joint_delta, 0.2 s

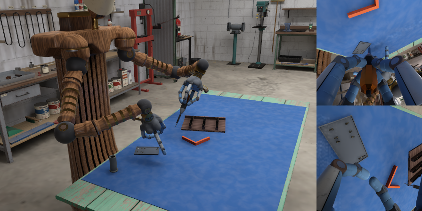R joints 65 56 -96 123 80 -79 8, 508 -90 113, -9 53 -85, 68 66 33, 6, tips 0 -13 163, 145 0 158, 0 13 163, -146 0 157. L joints 62 63 -77 112 103 -87 -125, 589 161 259, -13 -66 -74, 98 5 -21, 25, tips 0 21 179, 22 0 178, 0 -23 179, -22 0 178. Torso joints 318. Base. Camera 1338 -1448 866, -48 81 -33, 87 50 -3

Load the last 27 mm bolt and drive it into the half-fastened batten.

R468531487511477504349499t500500500i500500500m500500500r500500500 L502552491480493490677485t503473483i469501481m499537475r529500481 B500500500
